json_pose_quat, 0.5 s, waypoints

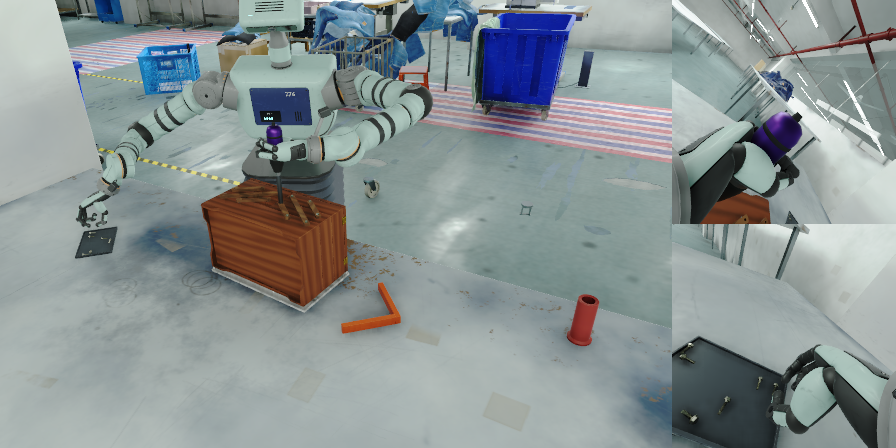R 462 -518 21, 30 6 -95, 19 -98 0, 6, tips 15 26 91, 15 53 92, 5 36 62. L 610 57 346, -33 -94 6, -94 33 3, 0, tips 11 -37 96, 17 -27 98, 5 -37 68. Base. Camera 1683 390 750, -86 -13 -49, -13 99 -4
{"right": {"position": [0.462, -0.518, 0.021], "rotation": [0.015, -0.984, -0.093, -0.154], "gripper": 0.006, "thumb": [0.015, 0.026, 0.091], "index": [0.015, 0.053, 0.092], "middle": [0.005, 0.036, 0.062]}, "left": {"position": [0.610, 0.057, 0.346], "rotation": [0.600, 0.406, -0.552, 0.413], "gripper": 0.000, "thumb": [0.011, -0.037, 0.096], "index": [0.017, -0.027, 0.098], "middle": [0.005, -0.037, 0.068]}, "base": [0.000, 0.000, 0.000]}

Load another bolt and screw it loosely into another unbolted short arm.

{"right": {"position": [0.463, -0.518, 0.021]}, "left": {"position": [0.612, 0.059, 0.363], "rotation": [0.605, 0.403, -0.546, 0.416], "thumb": [0.025, -0.052, 0.090], "index": [0.021, -0.008, 0.082], "middle": [0.005, -0.036, 0.062]}}
